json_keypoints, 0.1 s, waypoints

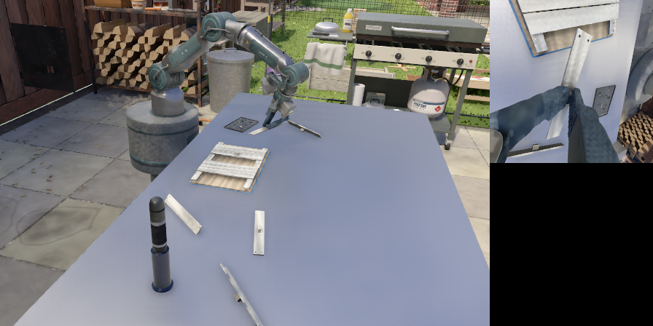R 556 -219 85, -39 23 -89, -78 44 45, 6. Base. Camera 832 -1678 668, -21 86 -45, 97 26 4
{"arm": {"points": [603.0, -246.3, 192.4, 566.1, -224.5, 79.6, 546.3, -213.2, 91.2]}, "base": [0.0, 0.0, 0.000]}

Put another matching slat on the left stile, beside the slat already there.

{"arm": {"points": [565.2, -337.4, 187.5, 534.8, -304.5, 75.6, 521.0, -289.3, 86.2]}, "base": [0.0, 0.8, 0.000]}
